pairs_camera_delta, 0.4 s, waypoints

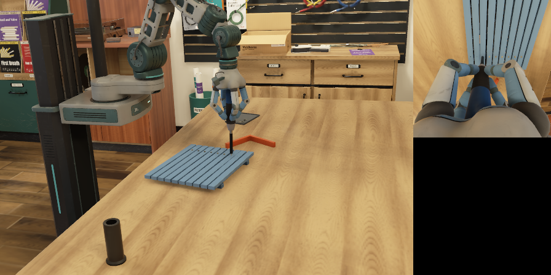R 79 -76 1661, 5 95 30, -30 -28 91, 24, tips 0 -22 155, 20 0 155, 0 21 155, -21 0 155. Base. Camera 1400, -5 -94 -32

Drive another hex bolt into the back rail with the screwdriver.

position x=-1 y=+3 z=+1 rotation rx=-0.4 ry=+0.0 rz=+0.3 grip=-14 thumb thumb_x=-1 thumb_y=+18 thumb_z=-10 index index_x=-28 index_y=+0 index_z=-18 middle middle_x=-6 middle_y=-32 middle_z=-21 ring ring_x=+34 ring_y=+0 ring_z=-24 | base forward=+0 left=+0 turn_left=+0.0
